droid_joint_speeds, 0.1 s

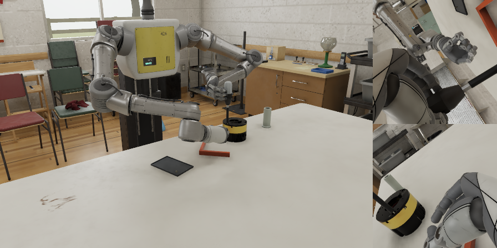R joints 55 35 -65 80 131 -49 -2, 553 38 94, -72 54 -43, 63 77 -10, 0, tips 18 39 122, 19 62 124, 7 47 80, -11 43 71. L joints 30 66 -85 140 -55 -60 14, 471 163 225, 98 17 -12, -17 98 5, 27, tips 15 -27 133, 25 -70 135, 7 -70 135, -11 -69 132. Torso joints 735. Base. Camera 1480 -739 583, -78 52 -35, 56 83 -2

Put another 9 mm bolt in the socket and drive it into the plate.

[0.00, 0.01, 0.00, 0.01, 0.00, 0.01, 0.00, 1.00, 0.000, 0.000, 0.000, 0.000, 0.000, 0.000, 0.000, 0.000, 0.000, 0.000, 0.000, 0.000, 0.01, 0.01, 0.00, 0.04, 0.02, -0.01, -0.03, 0.88, 0.000, 0.000, 0.000, 0.000, 0.000, 0.000, 0.000, 0.000, 0.000, 0.000, 0.000, 0.000, 0.000, 0.000, 0.000, 0.00]
